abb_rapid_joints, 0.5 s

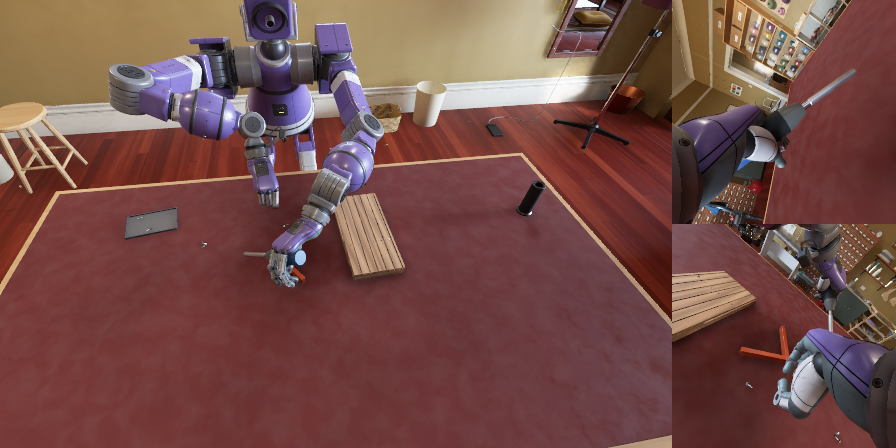R joints 140 34 -116 128 51 -68 96, 474 -46 98, 0 0 -100, 99 17 0, 2, tips 18 35 107, 18 59 108, 7 44 74, -10 40 66. L joints 106 11 -58 50 71 -42 -46, 770 -8 141, 52 -4 -86, -38 89 -27, 0, tips 19 -67 115, 22 -75 125, 5 -43 121, -13 -61 121. Torso joints 327. Base. Camera 1218 14 789, -67 12 -73, 15 99 2
T_ROB_R: MoveAbsJ [139.9,34.1,-116.1,128.2,51.3,-68.1,96.5], vmax, fine, tool0;
T_ROB_R: g_MoveTo 1.9;
T_ROB_R: Set_thumb [17.8,34.5,106.6];
T_ROB_R: Set_index [18.3,59.3,108.1];
T_ROB_R: Set_middle [6.6,43.6,74.1];
T_ROB_R: Set_ring [-9.9,40.4,65.7];
T_ROB_L: MoveAbsJ [105.7,11.0,-57.6,50.0,71.1,-42.1,-46.1], vmax, fine, tool0;
T_ROB_L: g_MoveTo 0.0;
T_ROB_L: Set_thumb [19.1,-67.2,114.6];
T_ROB_L: Set_index [21.8,-74.5,124.8];
T_ROB_L: Set_middle [5.0,-42.6,121.0];
T_ROB_L: Set_ring [-12.6,-61.2,121.3];
Set_torso [327.4];
Set_base [0.0,0.0,0.0];

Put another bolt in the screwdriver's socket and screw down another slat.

T_ROB_R: MoveAbsJ [131.0,31.3,-121.5,125.0,38.6,-66.5,102.5], vmax, fine, tool0;
T_ROB_R: g_MoveTo 1.4;
T_ROB_R: Set_thumb [17.9,35.1,106.1];
T_ROB_R: Set_index [18.4,58.9,107.8];
T_ROB_R: Set_middle [6.6,43.7,74.3];
T_ROB_R: Set_ring [-9.9,40.3,65.3];
T_ROB_L: MoveAbsJ [105.8,11.0,-57.4,50.1,71.1,-42.4,-46.1], vmax, fine, tool0;
T_ROB_L: Set_thumb [21.1,-94.2,92.6];
T_ROB_L: Set_index [21.6,-64.7,124.0];
T_ROB_L: Set_middle [5.0,-36.7,118.2];
Set_base [0.0,-0.1,0.0];
